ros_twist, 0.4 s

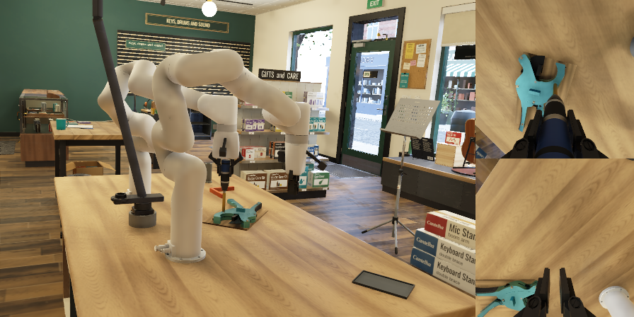R 431 -331 961, 1 0 -100, -70 -71 0, 14. L 308 -34 962, 1 -1 -100, -87 50 -2, 35. Camera -349 -1552 1293, 42 89 -17, 91 -41 6

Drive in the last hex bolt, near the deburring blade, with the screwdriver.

right_twist: {linear: {x: 0.000, y: 0.000, z: 0.000}, angular: {x: 0.00, y: 0.00, z: 0.00}}
right_gripper: {position: 0.014}
left_twist: {linear: {x: -0.001, y: 0.000, z: -0.004}, angular: {x: 0.00, y: 0.00, z: 0.00}}
left_gripper: {position: 0.020}
